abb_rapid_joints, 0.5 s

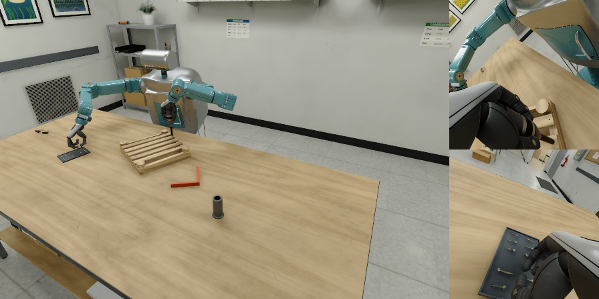R joints 114 47 -99 90 62 -69 94, 693 -279 27, 7 26 -96, 78 -62 -11, 1, tips 18 35 107, 18 59 108, 6 43 74. L joints 111 58 -67 119 121 -82 -33, 434 175 157, 2 7 -100, 15 99 7, 24, tips 14 -24 123, 23 -61 124, 7 -65 125. Torso joints 108. Base. Camera 1680 975 761, -82 -31 -49, -34 94 -2
T_ROB_R: MoveAbsJ [113.5,46.9,-99.4,89.7,62.1,-68.6,93.8], vmax, fine, tool0;
T_ROB_R: g_MoveTo 0.6;
T_ROB_R: Set_thumb [17.6,35.4,106.6];
T_ROB_R: Set_index [18.2,58.6,107.9];
T_ROB_R: Set_middle [6.4,43.4,74.0];
T_ROB_L: MoveAbsJ [110.9,58.3,-67.4,119.4,121.0,-82.3,-33.2], vmax, fine, tool0;
T_ROB_L: g_MoveTo 24.2;
T_ROB_L: Set_thumb [14.3,-23.7,123.2];
T_ROB_L: Set_index [22.7,-60.7,124.2];
T_ROB_L: Set_middle [6.9,-65.0,124.5];
Set_torso [107.7];
Set_base [0.0,0.0,0.0];

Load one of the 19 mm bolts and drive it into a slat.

T_ROB_R: MoveAbsJ [113.6,46.9,-99.4,89.6,62.1,-68.6,93.8], vmax, fine, tool0;
T_ROB_R: Set_thumb [17.6,35.4,106.3];
T_ROB_R: Set_index [18.1,58.4,107.8];
T_ROB_R: Set_middle [6.3,43.7,73.4];
T_ROB_L: MoveAbsJ [110.3,58.4,-67.7,119.5,120.8,-82.0,-33.5], vmax, fine, tool0;
T_ROB_L: g_MoveTo 9.0;
T_ROB_L: Set_thumb [19.0,-55.9,111.1];
T_ROB_L: Set_index [20.7,-46.5,118.3];
T_ROB_L: Set_middle [5.4,-45.2,114.6];
